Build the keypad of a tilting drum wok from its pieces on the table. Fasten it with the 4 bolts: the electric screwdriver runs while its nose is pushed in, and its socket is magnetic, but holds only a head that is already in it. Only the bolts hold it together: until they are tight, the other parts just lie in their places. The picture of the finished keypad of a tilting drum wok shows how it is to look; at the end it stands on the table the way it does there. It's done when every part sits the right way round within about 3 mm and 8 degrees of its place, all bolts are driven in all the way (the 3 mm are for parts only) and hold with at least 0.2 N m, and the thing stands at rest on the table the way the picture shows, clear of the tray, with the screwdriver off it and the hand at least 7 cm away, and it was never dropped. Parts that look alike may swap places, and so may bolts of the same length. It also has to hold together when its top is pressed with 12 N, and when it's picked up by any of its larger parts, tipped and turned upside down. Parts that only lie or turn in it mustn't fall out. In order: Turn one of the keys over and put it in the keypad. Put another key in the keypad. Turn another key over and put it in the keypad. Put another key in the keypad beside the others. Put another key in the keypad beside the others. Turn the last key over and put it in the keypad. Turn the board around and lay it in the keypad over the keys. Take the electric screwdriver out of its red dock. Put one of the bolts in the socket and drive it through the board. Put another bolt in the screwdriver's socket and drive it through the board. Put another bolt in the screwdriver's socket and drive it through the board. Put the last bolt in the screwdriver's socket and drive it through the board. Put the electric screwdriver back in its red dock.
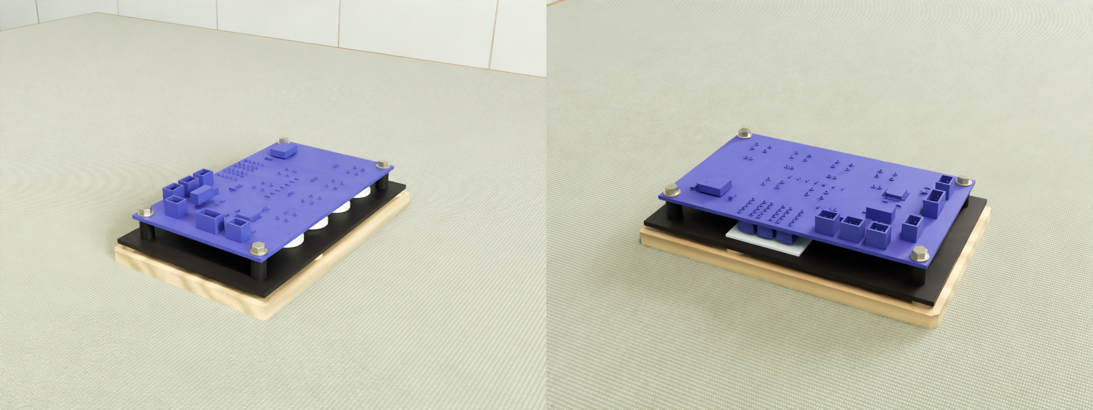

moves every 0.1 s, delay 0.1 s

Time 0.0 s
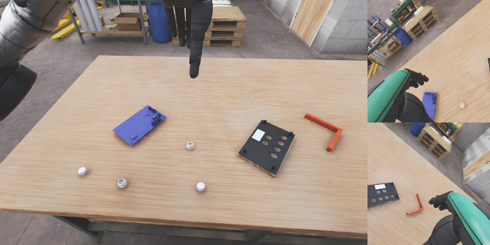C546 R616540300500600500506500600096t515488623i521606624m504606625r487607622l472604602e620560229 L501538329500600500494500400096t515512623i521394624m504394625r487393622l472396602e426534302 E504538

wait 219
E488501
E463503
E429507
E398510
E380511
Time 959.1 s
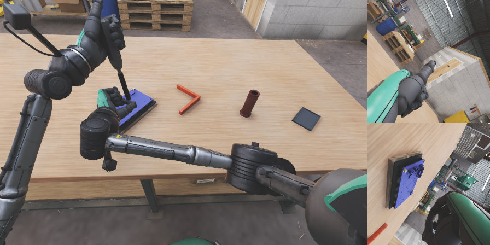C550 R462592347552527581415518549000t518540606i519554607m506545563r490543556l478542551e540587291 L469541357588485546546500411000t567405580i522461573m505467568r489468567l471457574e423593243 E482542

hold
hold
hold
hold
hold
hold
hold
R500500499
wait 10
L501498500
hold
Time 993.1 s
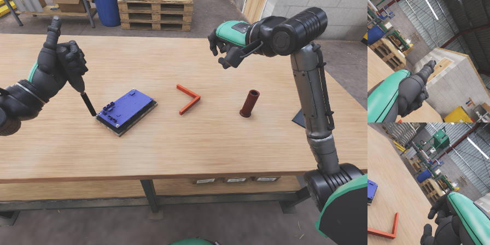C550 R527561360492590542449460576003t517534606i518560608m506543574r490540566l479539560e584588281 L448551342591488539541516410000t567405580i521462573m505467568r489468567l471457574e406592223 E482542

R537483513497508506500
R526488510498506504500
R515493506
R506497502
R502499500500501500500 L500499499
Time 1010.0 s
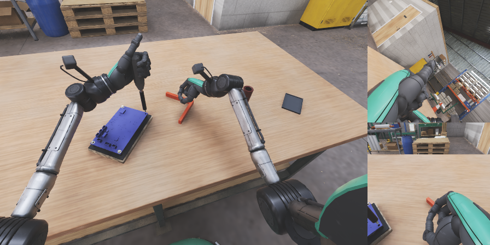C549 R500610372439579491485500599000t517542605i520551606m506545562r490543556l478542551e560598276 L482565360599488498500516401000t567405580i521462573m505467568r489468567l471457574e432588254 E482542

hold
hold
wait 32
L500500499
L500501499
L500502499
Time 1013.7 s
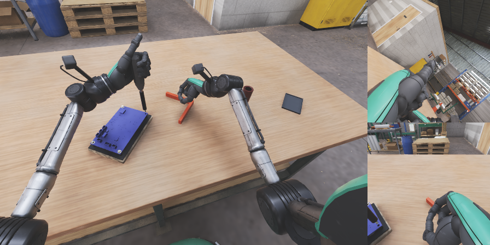C549 R500610372439579491485500599000t517542605i520551606m506545562r490543556l478542551e560598276 L483565360599488498500516401000t567405580i521462573m505467568r489468567l471457574e432588254 E482542

L500503499
L500502499
L500501499
hold
hold
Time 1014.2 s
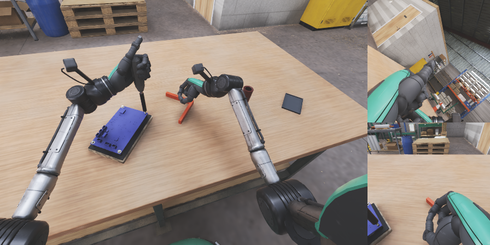C549 R500610372439579491485500599000t517542605i520551606m506545562r490543556l478542551e560598276 L482567360599488498500516401000t567405580i521462573m505467568r489468567l471457574e432588254 E482542

hold
hold
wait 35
L500499499
L500500499
L500501500
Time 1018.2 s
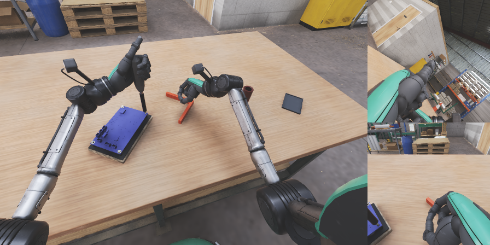C549 R500610372439579491485500599000t517542605i520551606m506545562r490543556l478542551e560598276 L482567360599488498500516401000t567405580i521462573m505467568r489468567l471457574e432588253 E482542

L500501500
L500501500
hold
L500500500
hold
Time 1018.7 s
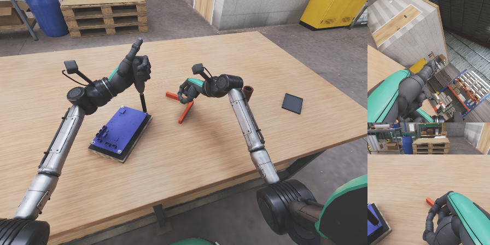C549 R500610372439579491485500599000t517542605i520551606m506545562r490543556l478542551e560598276 L482568360599488498500516401000t567405580i521462573m505467568r489468567l471457574e432588254 E482542

hold
L500499499
hold
hold
hold
Li500500496
hold
L500500500
hold
Lm500498495
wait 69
L500501500
L500502500
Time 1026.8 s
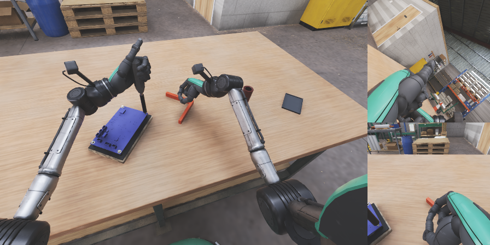C549 R500610372439579491485500599000t517542605i520551606m506545562r490543556l478542551e560598276 L482568360599488498500516401000t567405580i521462572m505467568r489468567l471457574e432588254 E482542

L500503500
L501503499
L501503499
hold
L500503500
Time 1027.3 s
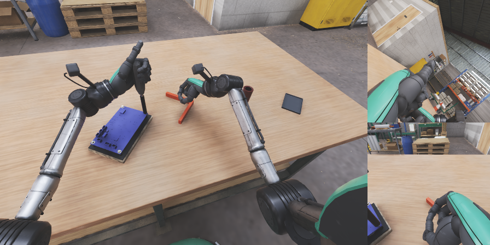C549 R499610372439579491485500599000t517542605i520551606m506545562r490543556l478542551e560598276 L482570360599488498500517401000t567405580i521462573m505467568r489469567l471457574e433588254 E482542

L499504500
L499504500
hold
R500500500 L499504500
hold
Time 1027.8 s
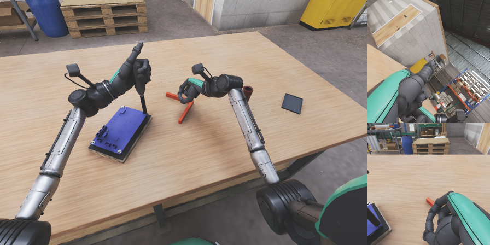C549 R499610372439579491485500599000t517542605i520551606m506545562r490543556l478542551e560598276 L482570360599489498500517401000t567405580i521462572m505467568r489469567l471457574e433589254 E482542

L500504501
L500504501
hold
L499505500
hold
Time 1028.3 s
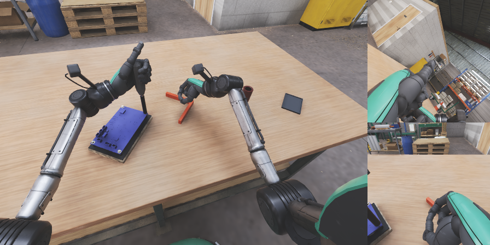C549 R499610372439579491485500599000t517542605i520551606m506545562r490543556l478542551e560598276 L483571360599489498500517401000t567405580i521462572m505467568r489469567l471457574e433588254 E482542

hold
hold
hold
hold
L499505500
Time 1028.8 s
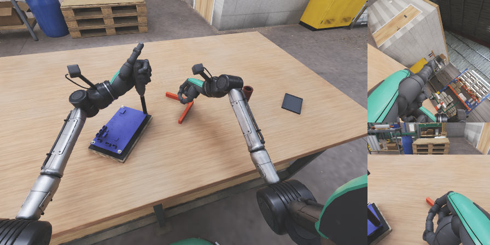C549 R499610372439579491485500599000t517542605i520551606m506545562r490543556l478542551e560598276 L483571360599489498500517401000t567405580i521462572m505467568r489469567l471457574e433589254 E482542

L499505500500501500500
hold
hold
hold
hold
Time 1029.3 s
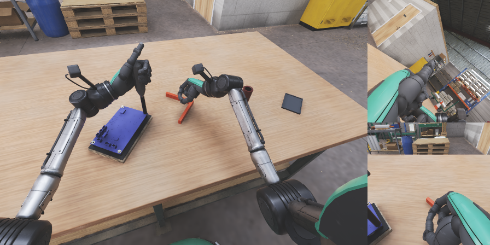C549 R499610372439579491485500599000t517542605i520551606m506545562r490543556l478542551e560598276 L482571360599489497499517401000t567405580i521462572m505467568r489469567l471457574e433588254 E482542

L499505501
hold
hold
L499504500
hold
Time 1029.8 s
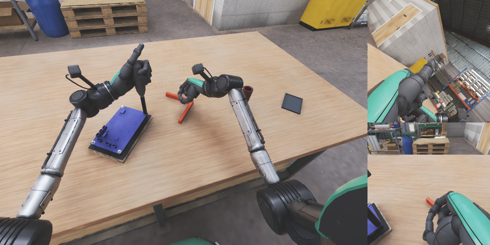C549 R499610372439579491485500599000t517542605i520551606m506545562r490543556l478542551e560598276 L483572360599489497499517401000t567405580i521462572m505467568r489469567l471457574e433588254 E482542

L499505500
hold
hold
hold
hold
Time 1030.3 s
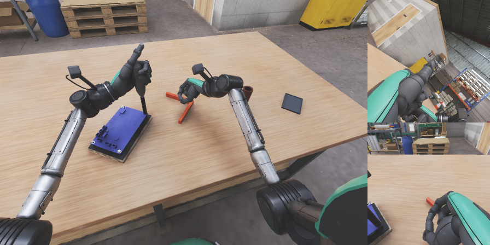C549 R499610372439579491485500599000t517542605i520551606m506545562r490543556l478542551e560598276 L483572360599489497499517401000t567405580i521462572m505467568r489469567l471457574e433588254 E482542

L499505500
hold
hold
hold
hold
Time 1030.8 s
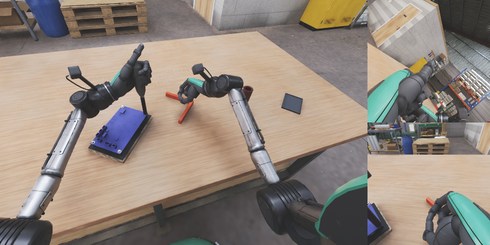C549 R499610372439579491485500599000t517542605i520551606m506545562r490543556l478542551e560598276 L482572360599489497499517401000t567406580i521462573m505467568r489468567l471457574e433588254 E482542

hold
hold
L499505501
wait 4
Le549507501
hold
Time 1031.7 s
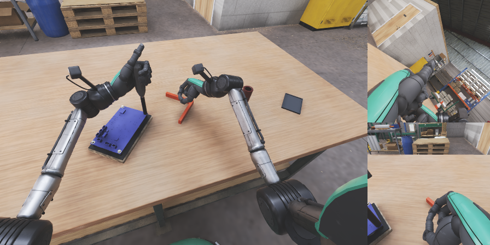C549 R499610372439579491485500599000t517542605i520551606m506545562r490543556l478542551e560598276 L483572360599489497499517401000t567405580i521462573m505467568r489469567l471457574e433588254 E482542

hold
Lr499498495
R498500500 L499504499
R497500499 Le497499499
R494500496500502500500 L500503501
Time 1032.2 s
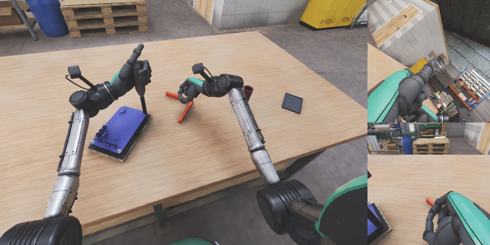C549 R499610372439579491485500599000t517542605i520551606m506545562r490543556l478542551e560598276 L482572360599489497499517401000t567406580i521462573m505467568r489469567l471457574e445590255 E482542

R489501492500503500500e501502494 L499501501e493500499
R483502488500504500500e507503493 L499500500
R479502484500505500500 L499500500e493501498
R477502481500505500500e499505488 L499500500
R476502480500505500500e502503490
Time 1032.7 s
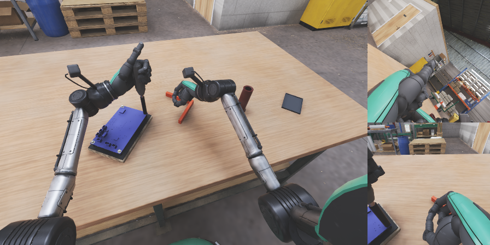C549 R493611367439579495491500600000t517542605i520551606m506545562r490543556l478542551e560599273 L482571360599489497499517401000t567406580i521462573m505467568r489469567l471457574e442590255 E482542

R476502481500506500500e503502493
R476504482500506500500e501502493
R476505481500506500500e499503494 Lr500498495
R475505479500505500500e498502494
R475504479500505500500e497502495
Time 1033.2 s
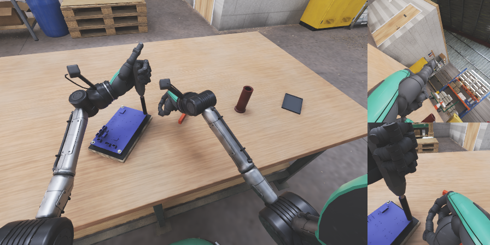C549 R480612358439579501502500600000t517542605i520551606m506545562r490543556l478542551e560601268 L482571360599489497499517401000t567406580i521462573m505467568r489469567l471457574e442590254 E482542

R474501480500506500500e495501498
R474502481500506500500e493501499
R474502481500506500500e494500503
R475503481500505500500e495499505
R476503482500505500500e493499506
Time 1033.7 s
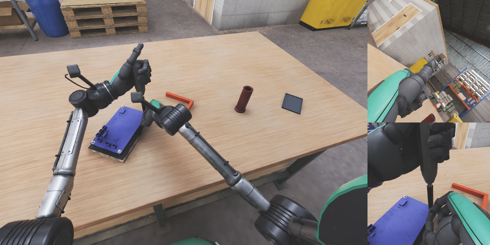C549 R467614347439579508512500599000t517542605i520551606m506545562r490543556l478542551e558602268 L482571360599489497499517401000t567406580i521462573m505467568r489469567l471457574e442590254 E482542

R479504485500505500500e492498506
R483506488500504500500e495497507
R489508491e500497507
R495507495500501500500e503497507
R499506498
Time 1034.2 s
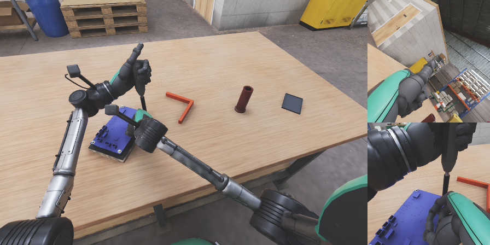C549 R457617340440579513520499598000t517542605i520551606m506545562r490543556l478542551e555600271 L482571360599489497499517401000t567406580i521462573m505467568r489469567l471457574e442590254 E482542

hold
R500501500
hold
hold
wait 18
R500501500 L500500500e495500499
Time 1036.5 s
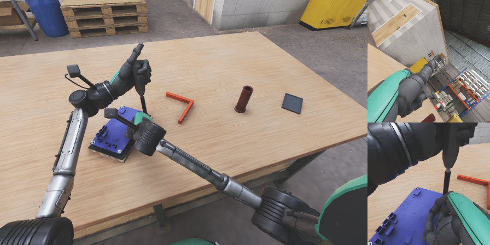C549 R457618339440579513520500598000t517542605i520551606m506545562r490543556l478542551e556600272 L482571360599489497499517401000t567406580i521462573m505467568r489469567l471457574e442590254 E482542

R500502500 L500499501
R500504500 L499498500e493500499
R500504500 L499498500
R500504499
R500503499
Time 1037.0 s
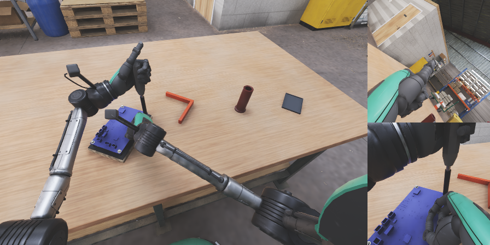C549 R457619339440579513520500598000t517542605i520551606m506545562r490543556l478542551e556600271 L482571360599489497499517401000t567406580i521462572m505467568r489469567l471457574e440590254 E482542

R500503499
R500503499
hold
R500501500
hold
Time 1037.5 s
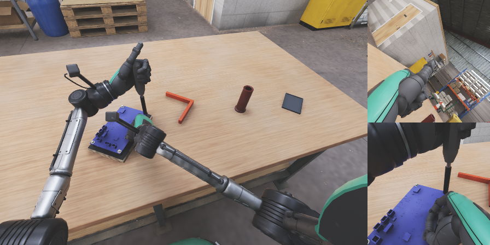C549 R457621339440579513520500598000t517542605i520551606m506545562r490543556l478542551e556600270 L482571360599488497499517401000t567406580i521462573m505467568r489469567l471457574e440589254 E482542

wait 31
L500497499e494499499
L500495499
L500494499r500498495e492499499
L501496499m501498494
L500498499
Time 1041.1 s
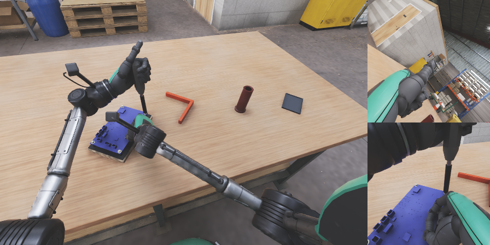C549 R457621339440579513520500598000t517542605i520551606m506545562r490543556l478542551e556600271 L482570360599488497499517401000t567405580i521462572m505467568r489469566l471457574e438589254 E482542

hold
Li501500496
hold
hold
hold
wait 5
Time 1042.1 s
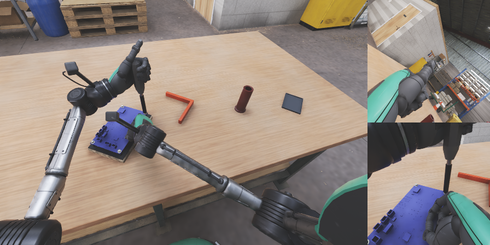C549 R457621339440579513520500598000t517542605i520551606m506545562r490543556l478542551e556600271 L482569359599488497499517401000t567406580i522463572m505468567r489469566l471457574e437589254 E482542

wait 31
R500500499 L500499500e496499500
R500498499 L500497501
R500495499 L499493501e491497500
R500489497 L498486500e486496500
R501483493t503514492 L493480497500498501500e479496497
R503479488t502509495i501493496m500499504r500499502l501499502 L484477493500497501500e470496491
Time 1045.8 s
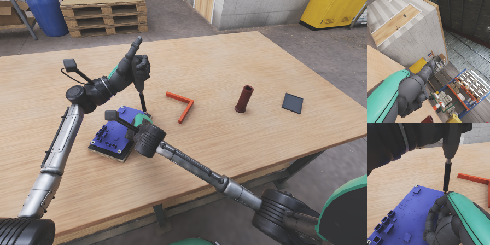C549 R457619338440579513520500598000t517542605i520551606m506545562r490543556l478542551e556600271 L482567360599488497499517401000t567406580i522463572m505468567r489469566l471457574e434588254 E482542

R506479485500499499500t501500499i500501499m500499508r500498506l501498505 L474478488500495502500
R510484488500498498500t500491502i498510501m500501508l501497506 L464483482500493502500
R513489494501498497500t501495501i499505501m500499508l500498506e512497504 L458487479500492502500e469504471
R515493500501498496500t500491501i498509501m500500502r500500502 L454488479500491502500
R516495504501497496500t500497500i499503501m500500502r500500502l500500503 L452487479500491501500
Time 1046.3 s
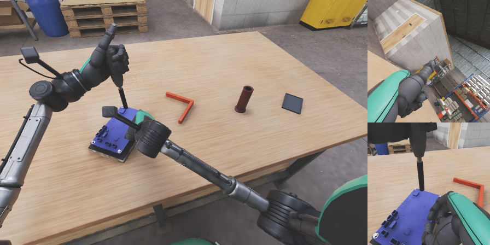C549 R461610333441580512518499598000t517536606i519558607m507545571r490541562l479539557e560600271 L467557353599491507509516402000t567406580i522463572m505468567r489469566l471457574e418589244 E482542

R517497506501497496500t500492500i499508500m500500502r500500502 L450488478501491500500
R518497507501497496500t500497500i500503500m500500502r500500502 L450489477501491500500e477499468
R518497507501497496500t500492501i499508500m500499501r500500502 L451490477500491500500
R519497507501496495500t500497500i500503500 L451490478500491499500
R523497511501496494500t499493500i499507500 L452491479501491499500
